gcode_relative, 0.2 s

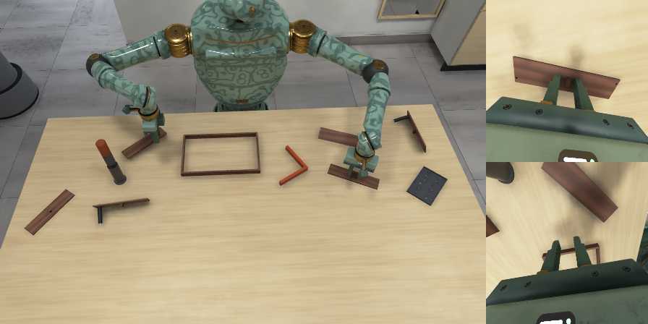R 434 -333 120, 0 0 -100, -100 0 0, 26. L 574 419 17, 0 0 -100, -43 -90 0, 26. Base. Camera 1322 -23 1190, -58 1 -82, 4 100 -1

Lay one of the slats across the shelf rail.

T2 G91 G1 X0.6 Y-0.1 Z0.3 A0.0 B0.0 C0.0 S0.1
